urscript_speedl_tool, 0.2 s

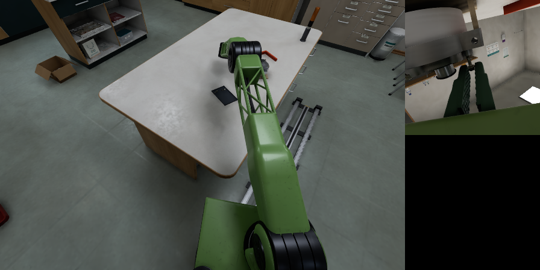R 391 635 1090, 99 13 -7, 7 0 100, 10. Base. Head 10 55. Camera 724, 0 82 57, 100 0 0

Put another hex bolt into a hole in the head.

speedl(in_tool([0.017, 0.002, 0.003, 0.00, 0.00, 0.00]), a=5)
rq_move(254)
set_base([0.000, 0.000, 0.00])
set_head([0.00, 0.00])
